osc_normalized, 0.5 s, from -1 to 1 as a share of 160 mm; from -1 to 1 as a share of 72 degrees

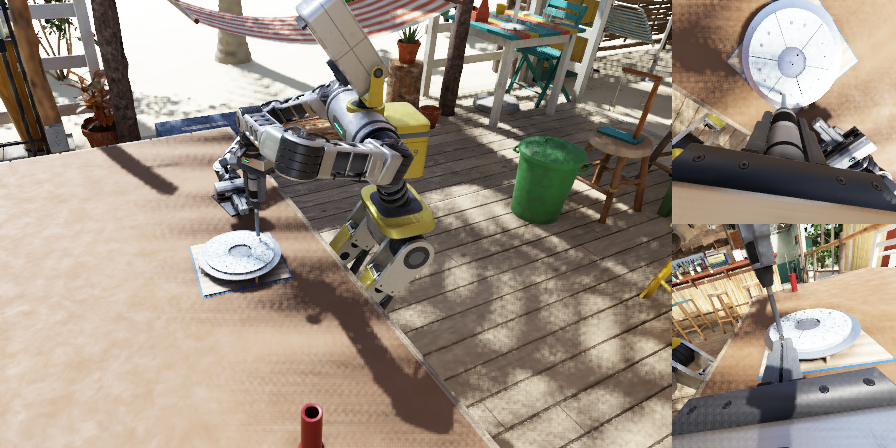R 380 -33 80, -14 98 -12, 99 14 0, 2. L 355 65 186, 0 0 -100, 62 -79 0, 33. Base. Camera 498 1232 873, -25 -79 -55, -96 28 4

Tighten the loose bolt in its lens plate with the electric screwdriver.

[0.000, 0.000, 0.000, 0.000, 0.000, 0.000, 0.99, -0.024, 0.030, -0.029, 0.000, 0.000, 0.000, 0.58, 0.000, 0.000, 0.000]
